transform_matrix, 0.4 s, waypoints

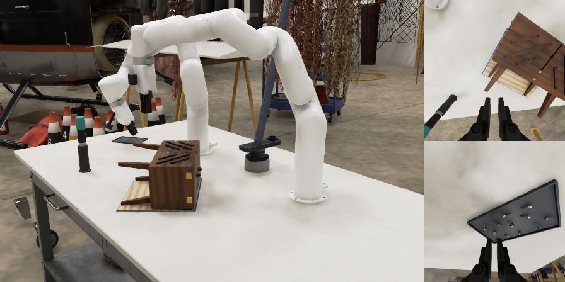R 212 -668 63, -42 3 -91, 1 -100 -4, 8. L 407 -137 291, 0 0 -100, 15 99 0, 13. Camera 1191 1366 635, -56 -78 -27, -81 58 -2
right matrix: 0.907 0.007 -0.421 0.212 0.024 -0.999 0.034 -0.668 -0.421 -0.041 -0.906 0.063; gripper: 0.008
left matrix: -0.988 0.153 -0.002 0.407 0.153 0.988 -0.003 -0.137 0.002 -0.003 -1.000 0.291; gripper: 0.013

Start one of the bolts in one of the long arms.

right matrix: 0.907 0.011 -0.421 0.212 0.027 -0.999 0.034 -0.668 -0.420 -0.042 -0.906 0.063; gripper: 0.009
left matrix: -0.794 -0.607 0.007 0.368 -0.607 0.794 -0.002 -0.178 -0.004 -0.006 -1.000 0.305; gripper: 0.012
